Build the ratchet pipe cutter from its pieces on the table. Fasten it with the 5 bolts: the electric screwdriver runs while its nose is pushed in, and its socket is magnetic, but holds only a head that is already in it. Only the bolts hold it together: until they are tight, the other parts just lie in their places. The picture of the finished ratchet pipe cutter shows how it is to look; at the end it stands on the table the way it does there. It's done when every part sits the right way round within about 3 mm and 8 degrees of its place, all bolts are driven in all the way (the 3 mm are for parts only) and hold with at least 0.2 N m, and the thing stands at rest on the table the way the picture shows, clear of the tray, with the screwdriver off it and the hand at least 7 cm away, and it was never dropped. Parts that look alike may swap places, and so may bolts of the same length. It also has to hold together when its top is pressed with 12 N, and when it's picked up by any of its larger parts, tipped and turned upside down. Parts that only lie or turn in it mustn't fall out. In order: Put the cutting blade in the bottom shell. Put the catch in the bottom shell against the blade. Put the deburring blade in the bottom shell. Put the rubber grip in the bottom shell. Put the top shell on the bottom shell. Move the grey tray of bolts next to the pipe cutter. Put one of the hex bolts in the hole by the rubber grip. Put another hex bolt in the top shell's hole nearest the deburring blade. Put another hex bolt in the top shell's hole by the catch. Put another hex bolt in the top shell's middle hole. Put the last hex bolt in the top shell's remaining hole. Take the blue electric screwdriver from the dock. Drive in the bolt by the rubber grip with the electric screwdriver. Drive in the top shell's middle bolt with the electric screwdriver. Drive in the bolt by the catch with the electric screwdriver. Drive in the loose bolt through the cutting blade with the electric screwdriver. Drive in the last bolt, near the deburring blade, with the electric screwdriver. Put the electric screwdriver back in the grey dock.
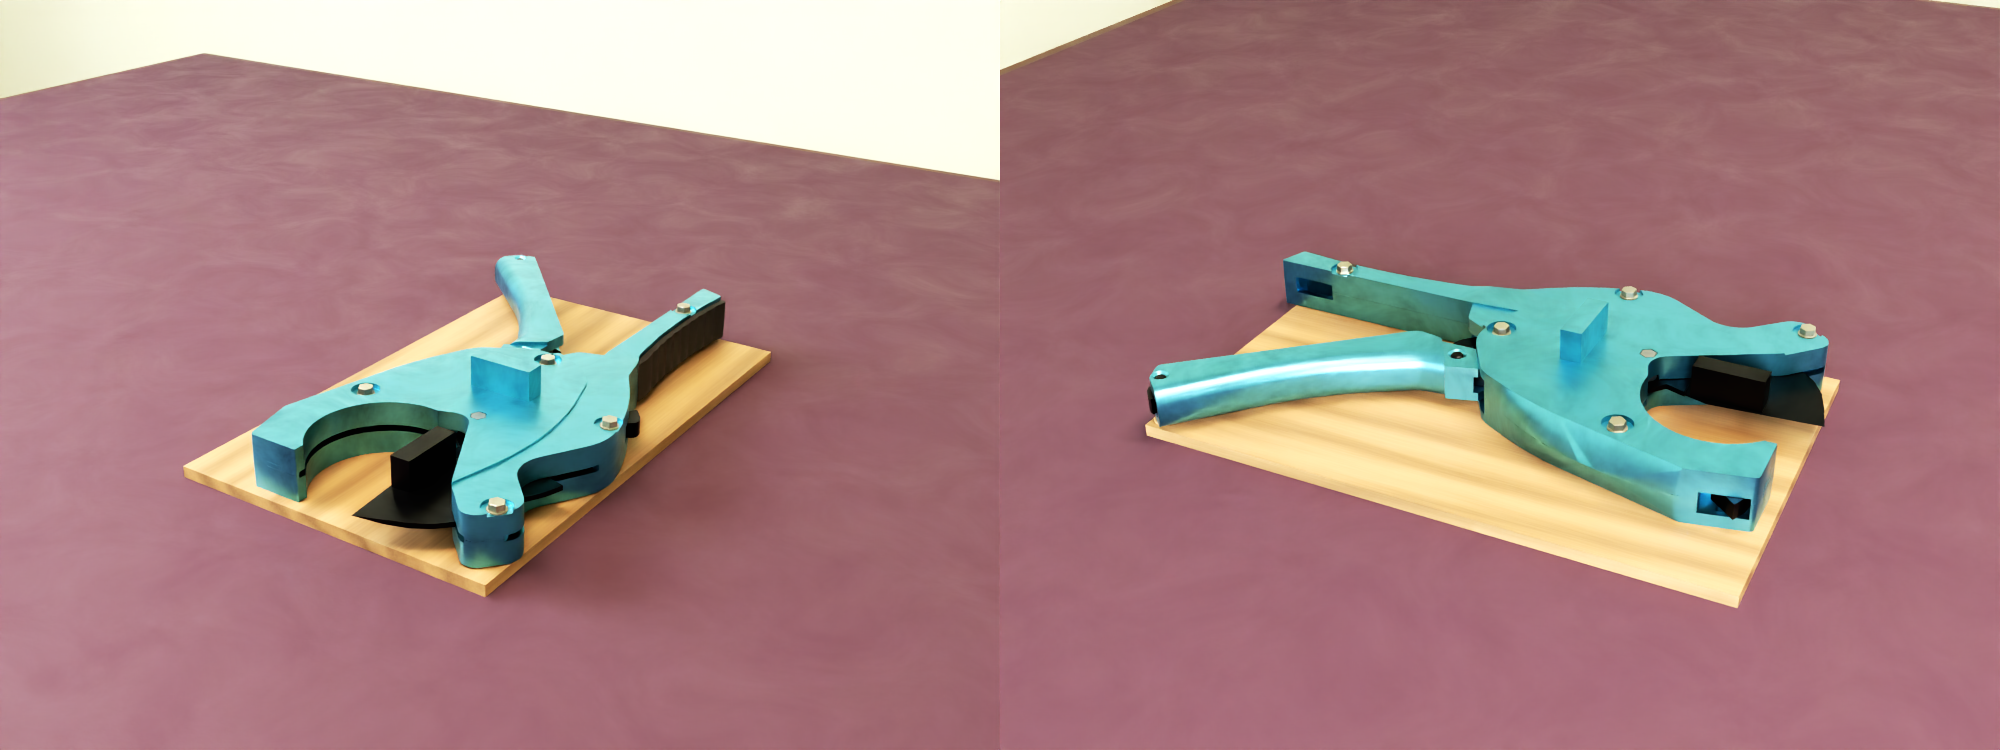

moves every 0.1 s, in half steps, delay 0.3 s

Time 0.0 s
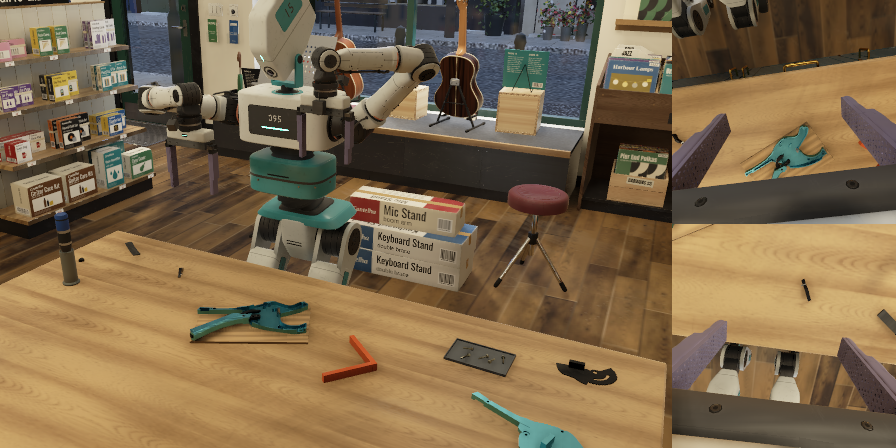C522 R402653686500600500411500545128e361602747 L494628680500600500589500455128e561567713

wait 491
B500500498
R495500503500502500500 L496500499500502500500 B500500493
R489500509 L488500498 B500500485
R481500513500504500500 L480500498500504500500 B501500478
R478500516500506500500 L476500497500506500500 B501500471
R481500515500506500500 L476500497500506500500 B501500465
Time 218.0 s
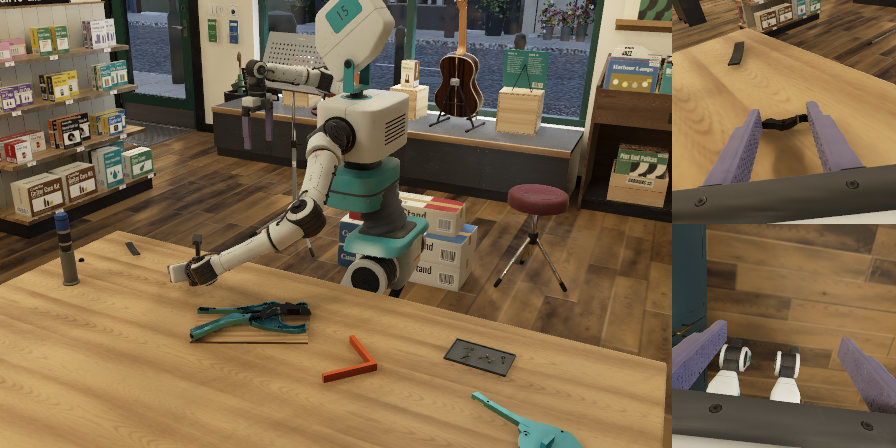C522 R432656823500600500546500589128e493605865 L387714686453535581586499550052e484655637

L500502500
hold
hold
hold
hold
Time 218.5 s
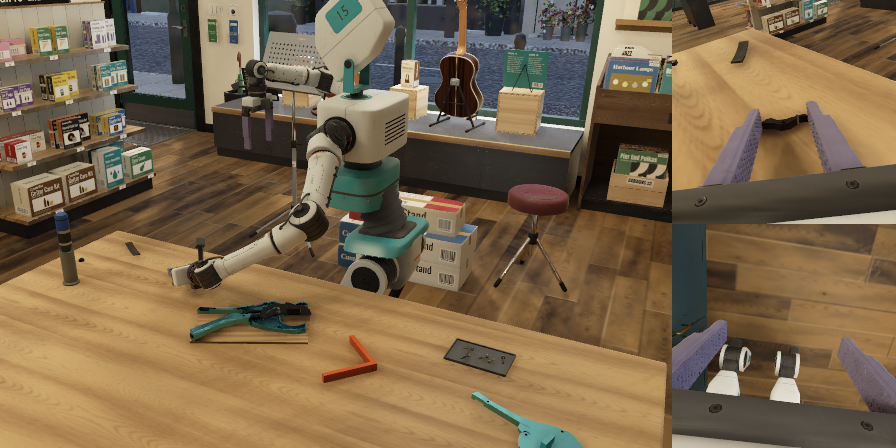C522 R432656823500600500546500589128e493605865 L386716686451533581585499552052e485657637

hold
hold
hold
L500500500500500500515
L500500500500500500512
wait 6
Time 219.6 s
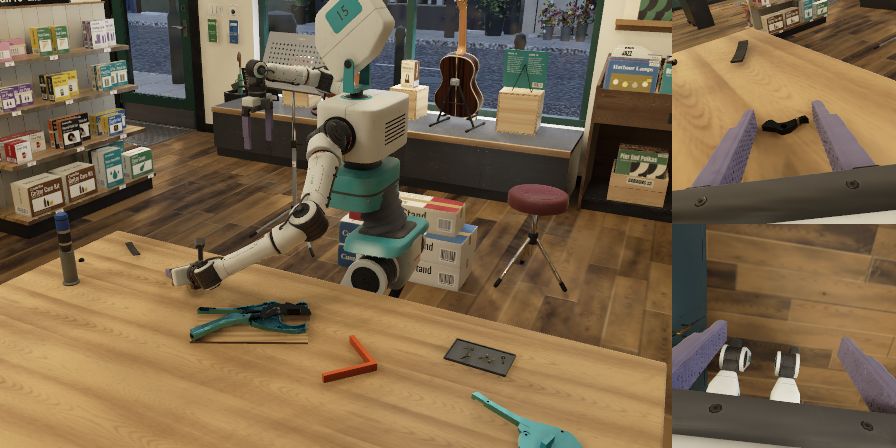C522 R432656823500600500546500589128e493605865 L386716686451533581585499552064e485657637

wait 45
L502496501
L502492501
L502484501
L500478500498502499503
L499480497495510496500
L499482497491518495493
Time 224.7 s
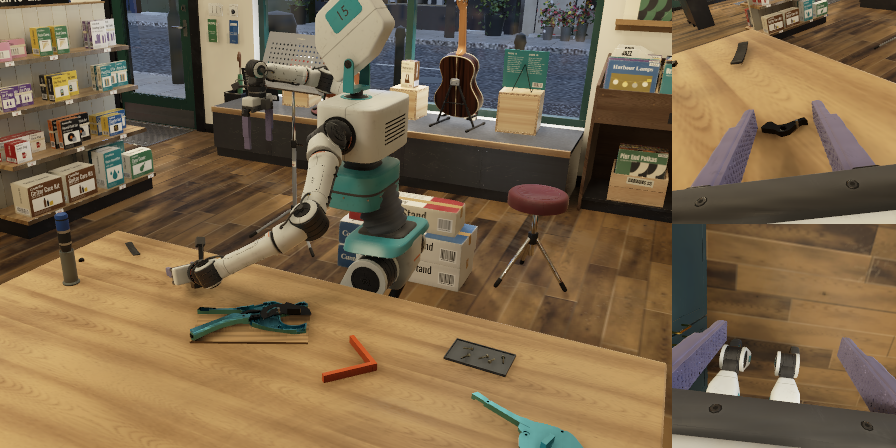C522 R432656823500600500546500589128e493605865 L387715686451534581585499552064e485656637

L498490499483530493500
L497496501478538491484
L496498499477536493500
L497500497478532495500
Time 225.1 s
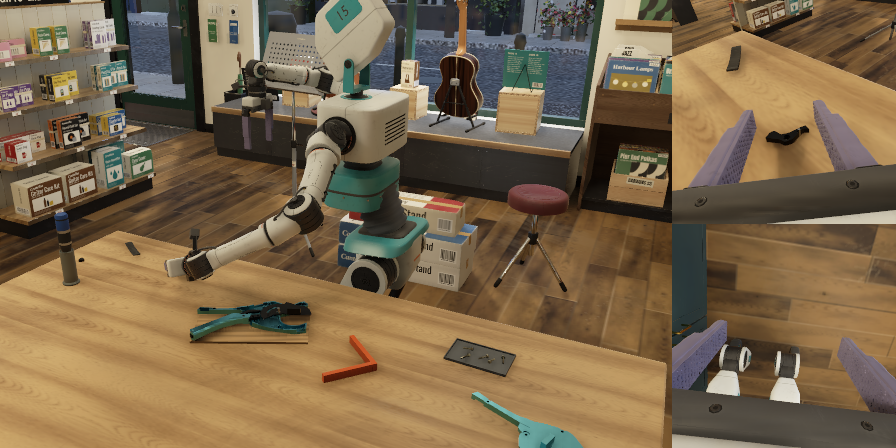C522 R432656823500600500546500589128e493605865 L387711686460539583590499543067e482651635

L499500497478532495493
L497500497478532497500e452508527
L495500494477532499500e458530533
L497502497477536499494
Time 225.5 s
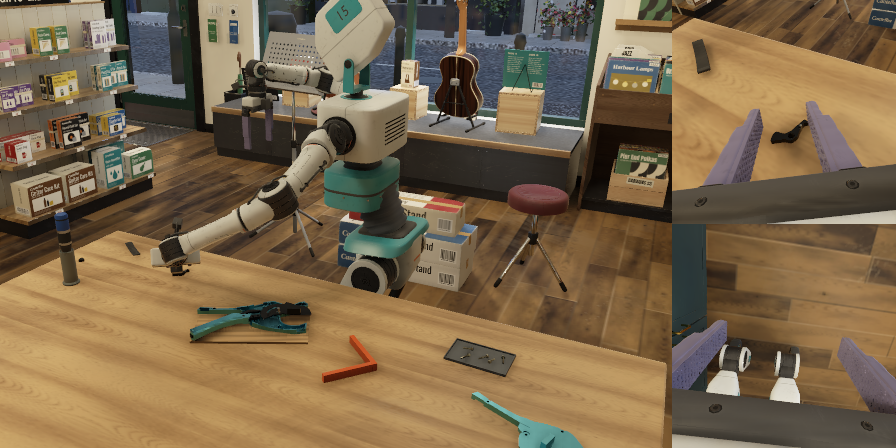C522 R432656823500600500546500589128e493605865 L386710686485554583598500518043e465643637

L496502499474540502500
L494500498471544505494
L493500496470546507500
L493500496469548511495
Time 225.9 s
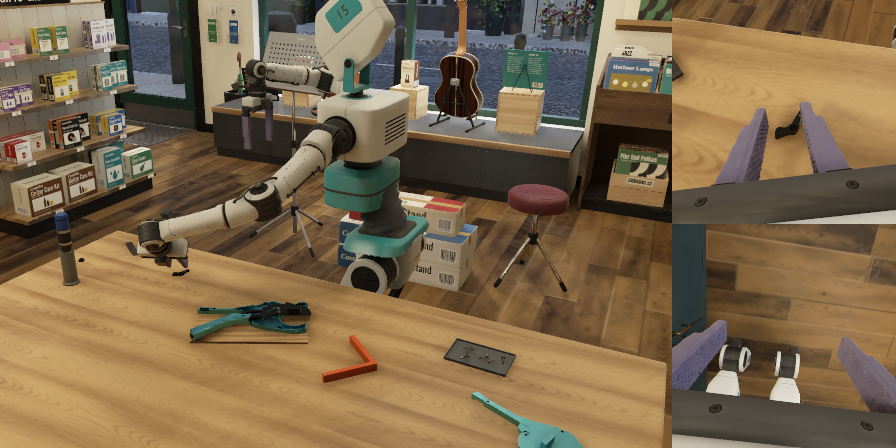C522 R432656823500600500546500589128e493605865 L386711685507568573600499492038e455647644

L495502496470548514500
L497500497472548516500
L497500497473548519500
L495500496475548519500
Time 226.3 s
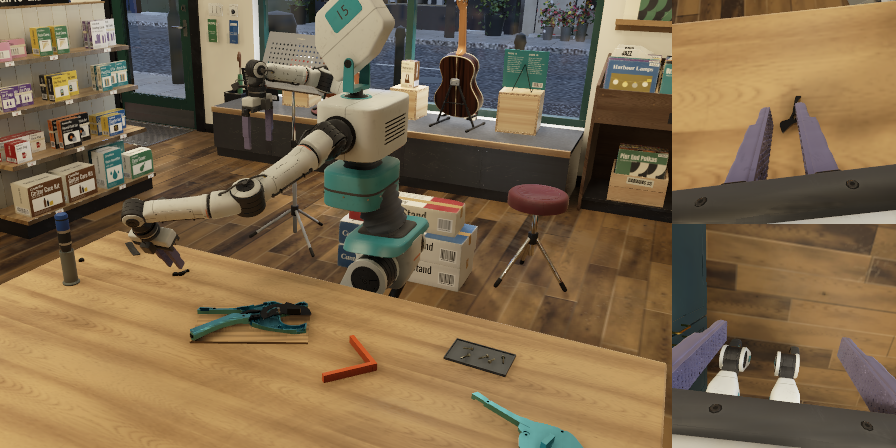C522 R432657823500600500546500589128e493605865 L385711684524583551591500458027e444647653

L495502496478548522500e504500493
L495502496481548526503
L497502497483548526500
L497500497485548527500
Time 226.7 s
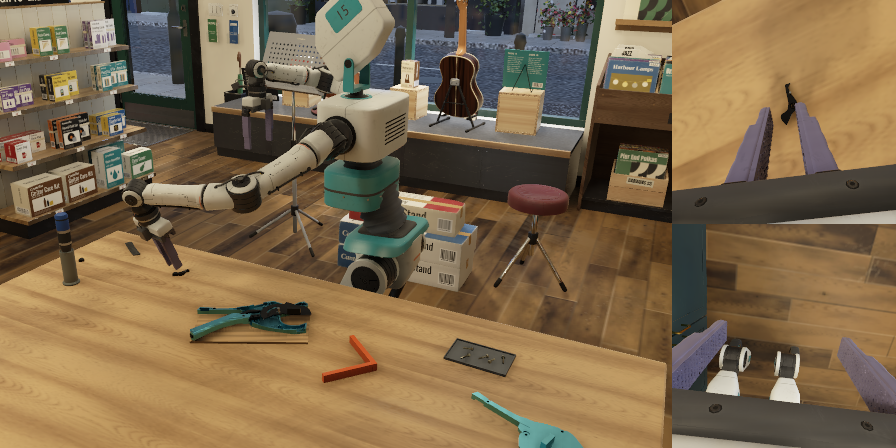C522 R432656823500600500546500589128e493605865 L384711683525594524569500428027e441645655

L496500499488544525500
L498500499491536520495
L498500499497526516500
L498500499499516510500
